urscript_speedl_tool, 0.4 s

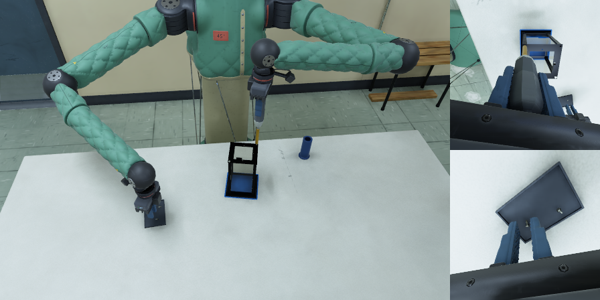R -272 1066 722, 0 100 0, 24 0 97, 17. L 114 753 923, 0 100 -1, -33 -1 -95, 32. Base. Camera 1114, 0 72 70, 100 1 0

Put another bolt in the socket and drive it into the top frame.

speedl(in_tool([0.000, 0.001, -0.001, 0.00, 0.00, 0.00]), a=5) # right
rq_move(217) # right
speedl(in_tool([0.000, 0.000, 0.005, 0.00, 0.00, 0.00]), a=5) # left
rq_move(214) # left
set_base([0.000, 0.000, 0.000])
